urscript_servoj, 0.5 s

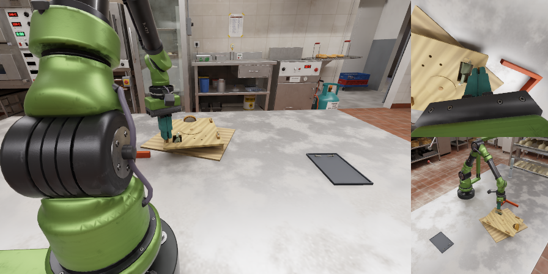R joints 0 24 -2 112 -12 50 -49, 386 -11 63, 0 0 -100, -55 84 0, 5. Camera -174 -122 314, 90 -2 -43, -3 -100 -1
servoj([0.0056, 0.4246, -0.0300, 1.9594, -0.2085, 0.8804, -0.8614])
rq_move(242)

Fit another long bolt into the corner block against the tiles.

servoj([-0.2001, 0.4411, -0.2749, 1.9634, -0.0600, 0.8851, 0.1239])
rq_move(239)
